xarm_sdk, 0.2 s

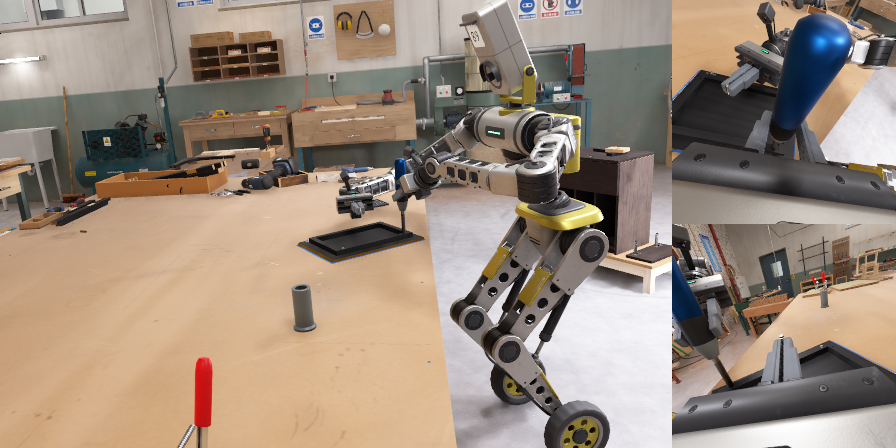R 530 -29 100, 8 100 0, 100 -8 0, 2. L 413 14 138, 25 -82 -52, -96 -29 0, 34. Base. Camera 937 1622 521, -19 -95 -26, -97 22 -8
right.set_servo_cartesian([530.3, -28.9, 99.9, 159.9, -89.8, 105.4])
right.set_gripper_position(17)
left.set_servo_cartesian([412.5, 14.5, 137.5, 179.8, -58.7, -72.8])
left.set_gripper_position(266)
base.move(0.0, 0.0, 0.0)

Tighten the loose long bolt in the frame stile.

right.set_servo_cartesian([530.6, -28.8, 99.7, 165.0, -89.8, 100.3])
right.set_gripper_position(34)
left.set_servo_cartesian([413.2, 15.1, 132.5, 180.0, -57.9, -73.0])
left.set_gripper_position(189)
base.move(0.0, -0.1, 0.0)
